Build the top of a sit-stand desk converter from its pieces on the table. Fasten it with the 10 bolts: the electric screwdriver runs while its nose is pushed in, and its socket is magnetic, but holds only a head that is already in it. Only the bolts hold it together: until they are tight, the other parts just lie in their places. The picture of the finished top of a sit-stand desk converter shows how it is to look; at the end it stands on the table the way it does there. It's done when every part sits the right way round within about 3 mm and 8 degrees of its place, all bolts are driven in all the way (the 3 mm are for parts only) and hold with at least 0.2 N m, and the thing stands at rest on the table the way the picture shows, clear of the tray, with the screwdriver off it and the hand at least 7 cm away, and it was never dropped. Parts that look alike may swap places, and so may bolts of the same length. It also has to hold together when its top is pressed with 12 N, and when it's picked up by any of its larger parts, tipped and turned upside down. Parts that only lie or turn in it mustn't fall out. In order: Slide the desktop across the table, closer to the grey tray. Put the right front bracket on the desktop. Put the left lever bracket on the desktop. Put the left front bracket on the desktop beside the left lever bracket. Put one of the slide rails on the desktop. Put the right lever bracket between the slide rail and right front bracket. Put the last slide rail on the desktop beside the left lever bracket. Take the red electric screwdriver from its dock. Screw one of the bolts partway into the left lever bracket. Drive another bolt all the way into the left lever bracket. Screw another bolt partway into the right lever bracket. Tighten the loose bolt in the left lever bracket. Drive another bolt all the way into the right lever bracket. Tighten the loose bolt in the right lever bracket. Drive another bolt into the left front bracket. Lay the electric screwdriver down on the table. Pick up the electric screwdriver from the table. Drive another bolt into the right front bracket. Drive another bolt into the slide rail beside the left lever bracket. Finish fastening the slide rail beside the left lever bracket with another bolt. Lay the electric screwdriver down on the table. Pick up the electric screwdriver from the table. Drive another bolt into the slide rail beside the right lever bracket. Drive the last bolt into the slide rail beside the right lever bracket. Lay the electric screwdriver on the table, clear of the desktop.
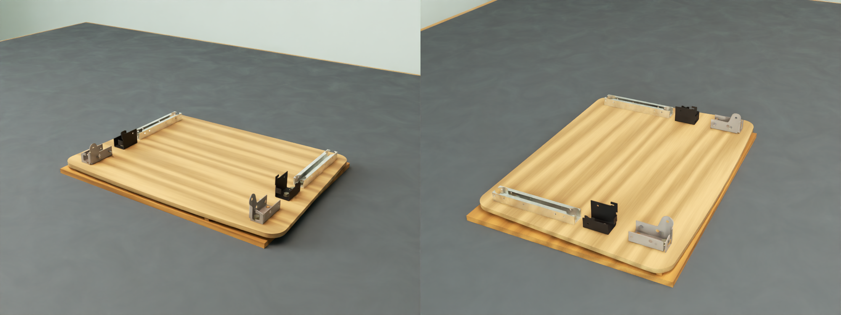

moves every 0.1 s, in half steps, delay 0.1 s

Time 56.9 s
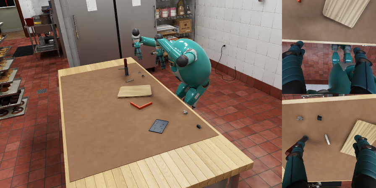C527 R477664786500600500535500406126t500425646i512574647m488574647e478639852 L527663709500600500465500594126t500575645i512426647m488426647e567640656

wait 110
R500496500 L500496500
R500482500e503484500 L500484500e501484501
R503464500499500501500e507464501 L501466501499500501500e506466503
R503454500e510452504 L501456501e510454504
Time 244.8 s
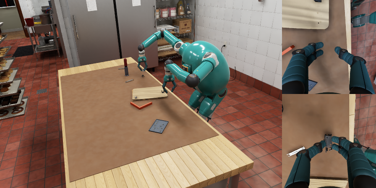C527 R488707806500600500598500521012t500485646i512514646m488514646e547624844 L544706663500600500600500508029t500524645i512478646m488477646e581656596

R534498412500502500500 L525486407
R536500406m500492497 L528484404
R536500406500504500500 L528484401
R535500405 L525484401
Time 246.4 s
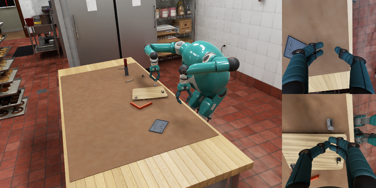C527 R518706724500600501599499512000t500496641i512506644m488506644e503652794 L561695598500600500600500508029t500524645i512478646m488477646e635628587

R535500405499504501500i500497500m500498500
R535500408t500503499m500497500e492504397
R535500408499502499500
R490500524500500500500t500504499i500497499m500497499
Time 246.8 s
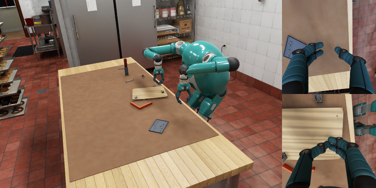C527 R525706703500600501599500510000t500496642i512505644m488505644e501654770 L561695598500600500600500508029t500524645i512478646m488477646e635628587

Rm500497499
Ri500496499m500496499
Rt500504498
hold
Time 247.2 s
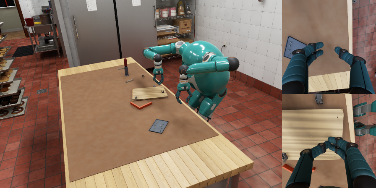C527 R523706709500600500599500510000t500496643i512505645m488505645e501654779 L561695598500600500600500508029t500524645i512478646m488477646e635628587

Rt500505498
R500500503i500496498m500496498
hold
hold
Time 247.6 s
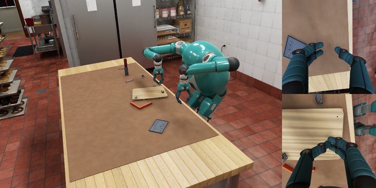C527 R523706709500600501599500511000t500497643i512505645m488505645e501654779 L561695598500600500600500508029t500524645i512478646m488477646e635628587

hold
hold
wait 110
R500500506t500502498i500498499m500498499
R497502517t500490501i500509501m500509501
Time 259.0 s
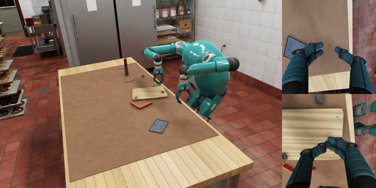C527 R523706709500600501599500511000t500497643i512504645m488504645e501653780 L561695598500600500600500508029t500524645i512478646m488477646e635628587

R493504530t500478503i500523502m500523502
R487504544t500472503i500525502m500525502
R485504555t500479501i500520501m500520501
R483504559t500488500
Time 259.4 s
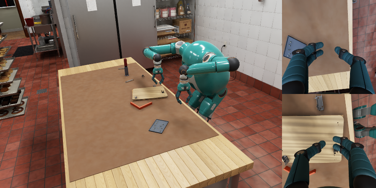C527 R522707716500600501599500510035t500473646i512526647m488525647e503653790 L561695598500600500600500508029t500524645i512478646m488477646e635628587

R482504561499500499500
R483506562
R486508559
R486506551
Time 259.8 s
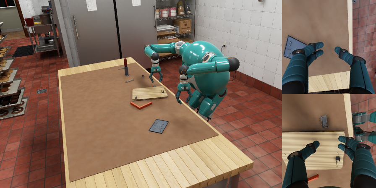C527 R518708730500600500599500511050t500466645i512533647m488533647e507651805 L561695598500600500600500508029t500524645i512478646m488477646e635628587

R487504541
R492502531
R496500518
R497500508
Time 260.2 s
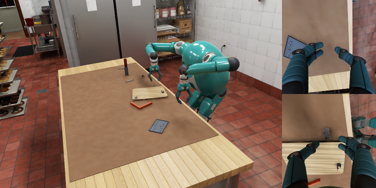C527 R516709738500600500599500511050t500466645i512533647m488533647e511649813 L561695598500600500600500508029t500524645i512478646m488477646e635628587

hold
hold
hold
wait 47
R500506500t500505500i500495500m500495500
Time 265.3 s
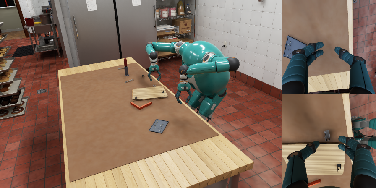C527 R515709738500600500599500511050t500466645i512533647m488533647e511649813 L561695598500600500600500508029t500524645i512478646m488477646e635628587

R497518500500498500500
R494526500500496500500t500505500i500495500m500495500
R494530500499496501500t500505500i500495500m500495500
R497532500t500501500i500499500m500499500
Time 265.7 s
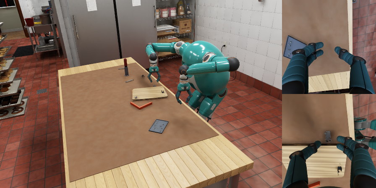C527 R515714738500600500599500513038t500471645i512527647m488527647e511652813 L561695598500600500600500508029t500524645i512478646m488477646e635628587

R497534500500498500500t500504499i500497499m500497499
R499532499t500508498i500494498m500493498
R500526500t500511497i500491498m500491498
R500520500t500509498
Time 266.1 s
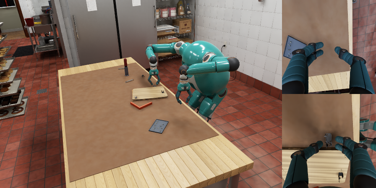C527 R514721738500600500599500514024t500479644i512521645m488521645e511656813 L561695598500600500600500508029t500524645i512478646m488477646e635628587

R500518500t500496502i500503502m500503502
R500512500i500505502m500505502
R500506500
hold
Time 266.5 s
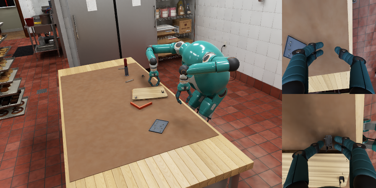C527 R514723738500600500599500514029t500476645i512523647m488523647e511657813 L561695598500600500600500508029t500524645i512478646m488477646e635628587

hold
Rt500499500m500501500
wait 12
R500502500500498500500
R500502500500496500500
R500504500500496500500
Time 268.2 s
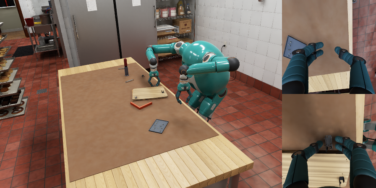C527 R514724738500600500599500515032t500475646i512523647m488524647e511657813 L561695598500600500600500508029t500524645i512478646m488477646e635628587

R500504500
R501504499
hold
R500502500
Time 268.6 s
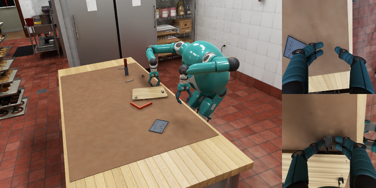C527 R514724738500600500599500516032t500475646i512523647m488524647e511658813 L561695598500600500600500508029t500524645i512478646m488477646e635628587

R500500500
Ri500501500
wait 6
Rt500501500i500499500m500499500
Rt500505500i500495500m500495500
hold
Rt500505500i500495500m500495500
Rt500505500i500495500m500495500
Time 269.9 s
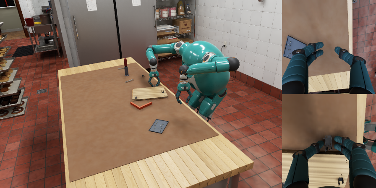C527 R514724738500600500599500516024t500479646i512520647m488520647e511658813 L561695598500600500600500508029t500524645i512478646m488477646e635628587

Rt500505500i500495500m500495500
Rt500505500i500495500m500495500
Rt500505500i500495500m500495500
Rt500501500i500499500m500499500
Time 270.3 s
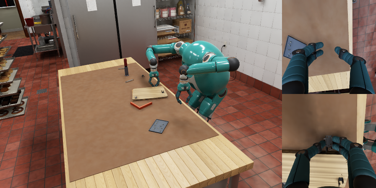C527 R514724738500600500599500516015t500483646i512515647m488515647e511658813 L561695598500600500600500508029t500524645i512478646m488477646e635628587

Rt500505498i500497498m500496498
Rt500509496i500494497m500493497
Rt500512495i500492497m500491497
hold
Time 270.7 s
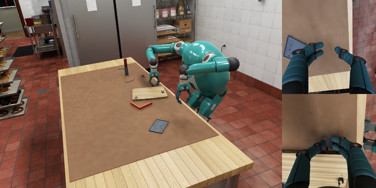C527 R514724738500600500599500516013t500485646i512514646m488515647e511658813 L561695598500600500600500508029t500524645i512478646m488477646e635628587

Rm500491497
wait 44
Rm500490496
hold
hold
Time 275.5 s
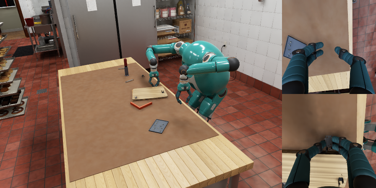C527 R514724738500600500599500516012t500485645i512514646m488514647e511658813 L561695598500600500600500508029t500524645i512478646m488477646e635628587

hold
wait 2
R500488500
R500466500
R503442497
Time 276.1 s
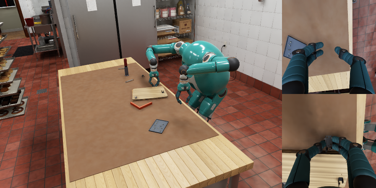C527 R514722738500600500599500516012t500485645i512514646m488514647e511656813 L561695598500600500600500508029t500524645i512478646m488477646e635628587

R506422489
R514428466500502500500
R524456433500506500500
R529482411501506499500
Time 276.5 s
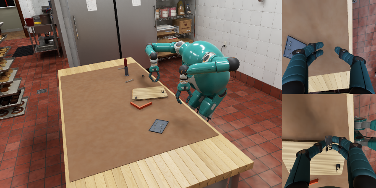C527 R517708733500600499599500515012t500485645i512514646m488514647e507652805 L561695598500600500600500508029t500524645i512478646m488477646e635628587

R532496402501506499500
R532500399500506500500
R532500399500506500500m500491497e487508386
R533500398499506501500
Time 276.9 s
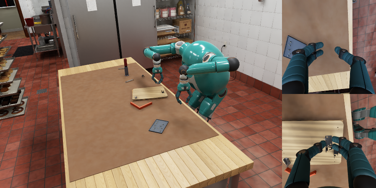C527 R523707712500600500599500510012t500485645i512514646m488514647e502655779 L561695598500600500600500508029t500524645i512478646m488477646e635628587

R533500401499508501500
R532502408
R528504418499504499500
R521510439497504500500
